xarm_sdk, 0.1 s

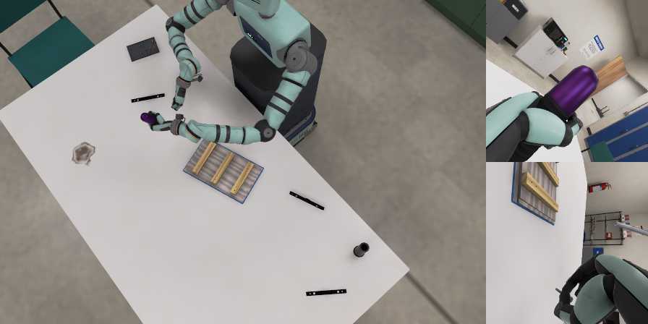R 532 -89 130, 47 -36 -81, 65 76 4, 0, tips 15 34 90, 16 45 91, 6 36 58. L 660 -11 348, -8 -99 7, -96 10 25, 0, tips 31 -50 88, 16 -30 66, 4 -27 63. Base. Camera 833 875 1909, -19 -29 -94, -76 65 -5
right.set_servo_cartesian([531.8, -88.6, 129.8, 176.9, 35.8, 137.3])
right.set_gripper_position(0)
right.move_thumb(14.6, 34.2, 89.8)
right.move_index(15.8, 44.5, 91.2)
right.move_middle(5.8, 36.2, 58.3)
left.set_servo_cartesian([659.8, -10.9, 348.2, 75.3, -74.8, 9.5])
left.set_gripper_position(0)
left.move_thumb(30.6, -50.5, 87.6)
left.move_index(16.4, -29.6, 66.2)
left.move_middle(4.5, -26.5, 63.3)
base.move(0.0, 0.0, 0.0)

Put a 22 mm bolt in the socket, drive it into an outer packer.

right.set_servo_cartesian([545.9, -44.6, 142.5, 177.8, 38.8, 144.8])
right.move_thumb(14.7, 35.7, 88.7)
right.move_index(16.0, 43.2, 90.4)
right.move_middle(5.8, 36.3, 58.4)
left.set_servo_cartesian([664.4, -39.6, 355.0, 81.1, -71.2, 2.4])
left.move_thumb(27.6, -63.5, 79.6)
left.move_index(18.4, -38.7, 42.3)
left.move_middle(5.1, -35.7, 40.5)
base.move(0.0, -0.2, 0.0)
